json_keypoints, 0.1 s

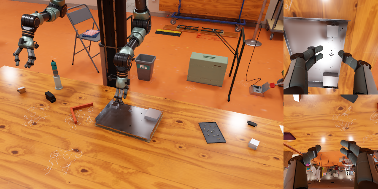R 422 -301 251, 57 0 -82, 0 100 0, 50, tips 0 -34 146, 12 33 146, -12 33 147. L 328 238 86, 4 -2 -100, -100 7 -4, 39, tips 0 29 145, 12 -28 146, -12 -28 146. Base. Camera 1272 653 827, -78 -25 -57, -32 95 2
{"right": {"points": [353.4, -300.9, 349.9, 421.8, -335.8, 251.3, 421.6, -265.8, 251.2], "thumb": [0.0, -34.1, 145.6], "index": [11.5, 33.1, 146.4], "middle": [-11.5, 32.9, 146.7]}, "left": {"points": [323.6, 240.3, 205.7, 298.5, 240.1, 84.7, 357.5, 236.2, 86.9], "thumb": [0.0, 28.7, 145.4], "index": [11.5, -27.6, 146.0], "middle": [-11.5, -27.5, 146.4]}, "base": [0.0, 0.0, 0.000]}

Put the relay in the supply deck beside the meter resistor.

{"right": {"points": [353.5, -300.0, 350.3, 421.9, -334.9, 251.7, 421.6, -265.3, 251.5], "thumb": [0.0, -34.7, 145.6], "index": [11.5, 33.1, 146.3], "middle": [-11.5, 32.7, 146.8]}, "left": {"points": [323.5, 241.0, 205.5, 298.6, 240.6, 84.4, 357.3, 236.7, 86.7], "thumb": [0.0, 29.1, 145.4], "index": [11.5, -27.0, 145.8], "middle": [-11.5, -27.7, 146.3]}, "base": [5.0, 41.4, 0.000]}
